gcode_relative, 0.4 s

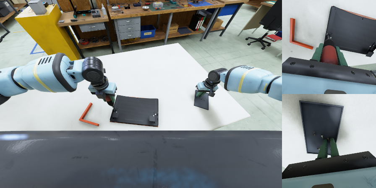R 535 -434 777, 0 0 -100, 5 100 0, 10. L 414 174 920, -2 0 -100, -11 -99 0, 36. Base. Head 0 56. Camera 151 0 1364, 56 0 -83, 0 -100 0

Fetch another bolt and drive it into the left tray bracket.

T2 G91 G1 X0.2 Y-0.2 Z-2.4 A0.0 B0.0 C0.0 S0.2
